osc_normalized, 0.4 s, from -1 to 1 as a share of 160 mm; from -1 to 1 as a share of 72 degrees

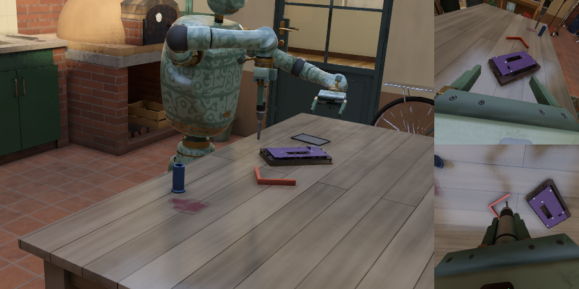R 473 -302 271, 0 0 -100, -30 96 0, 31. L 551 138 160, 14 -90 -41, -99 -16 0, 105. Base. Camera 1324 -1947 692, -50 81 -30, 84 54 5

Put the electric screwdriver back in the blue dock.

[-0.142, -0.356, 0.003, 0.001, -0.004, -0.412, 0.61, 0.000, 0.000, 0.000, 0.000, 0.000, 0.000, -0.90, 0.000, 0.000, 0.000]
